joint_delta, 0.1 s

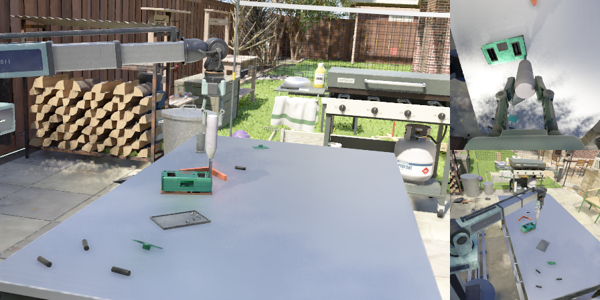R joints -27 95 174 174 0 -96 109, 764 366 250, 0 1 -100, 99 15 0, 37. Torso joints 675. Base. Camera 1151 -1310 555, -19 95 -23, 98 21 5

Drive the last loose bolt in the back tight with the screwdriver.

R500498500500500500500464
